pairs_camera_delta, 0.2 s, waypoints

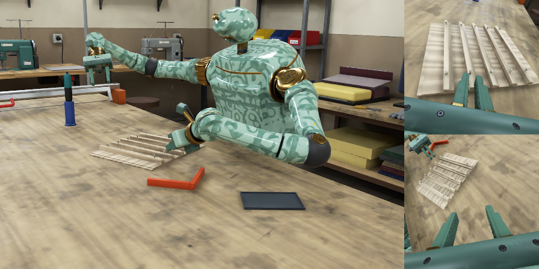R -404 -213 1663, 22 84 -49, -97 16 -17, 50. L -95 38 1307, -57 31 76, 76 -16 64, 11. Base. Camera 439, 2 -96 -26

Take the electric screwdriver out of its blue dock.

R: position x=-34 y=-30 z=+19 rotation rx=+5.0 ry=+7.9 rz=+3.5 | base forward=+0 left=+0 turn_left=+0.0
